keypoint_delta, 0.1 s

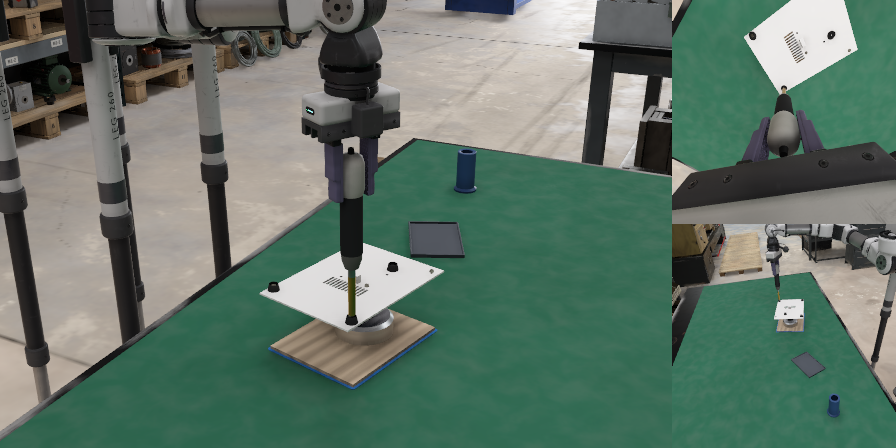R 16 382 979, 0 100 0, 85 0 53, 35. Base. Camera 670, 0 40 92, 100 1 0

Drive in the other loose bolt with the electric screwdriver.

R499499500509501504492501494
